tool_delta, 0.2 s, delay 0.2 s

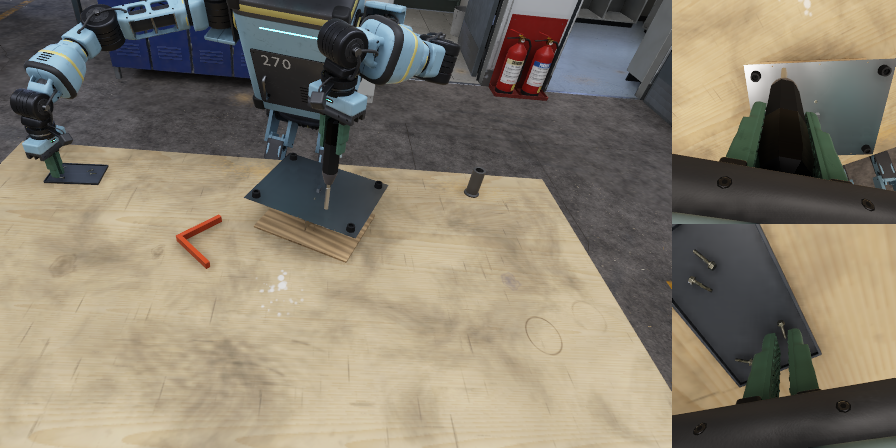R -724 812 1078, 0 100 0, -17 0 -98, 9. L 41 495 825, 0 100 1, -77 0 63, 33. Base. Camera 837, 6 65 75, 100 -10 0

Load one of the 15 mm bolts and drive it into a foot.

R500501502500500495501 L500500498500500500467
